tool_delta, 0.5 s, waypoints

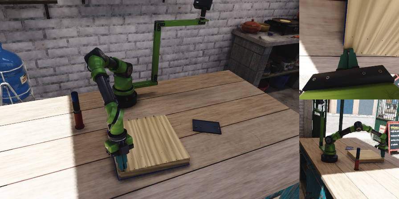R -74 684 568, 11 98 -17, 81 0 59, 6. Camera 751, 3 55 84, 100 -5 0

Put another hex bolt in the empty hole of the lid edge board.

R501499504500500499494
